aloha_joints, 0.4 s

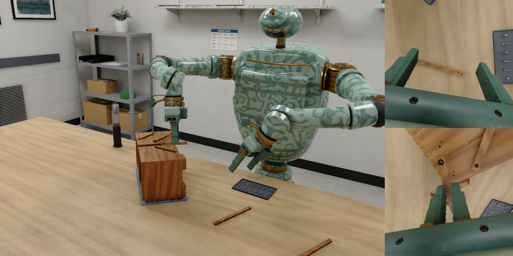R joints 102 41 -94 92 -116 93 88, 559 -189 223, 13 14 -98, -89 -42 -17, 10. L joints 90 34 -92 99 110 -65 -31, 499 40 160, 5 -50 -86, -94 28 -21, 88. Torso joints 301. Base. Camera 1435 420 626, -81 -50 -32, -53 85 2
[1.563, 0.597, -1.612, 1.733, 1.925, -1.137, -0.533, 0.80, 1.786, 0.712, -1.637, 1.609, -2.023, 1.625, 1.535, 0.09, 0.301, 0.000, 0.000, 0.000]

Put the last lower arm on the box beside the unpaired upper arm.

[1.635, 0.506, -1.734, 1.660, 1.922, -1.192, -0.022, 0.89, 1.810, 0.610, -1.717, 1.237, -2.025, 1.781, 1.545, 0.00, 0.301, 0.000, 0.000, 0.000]
